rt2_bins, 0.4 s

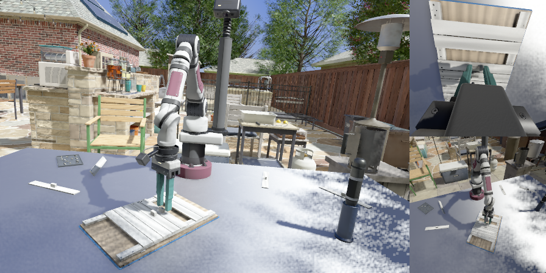R 394 -52 44, -1 1 -100, 66 75 0, 27. Camera 1064 57 396, -98 -1 -21, -3 100 7

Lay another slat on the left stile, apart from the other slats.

0 110 178 148 124 140 106 157
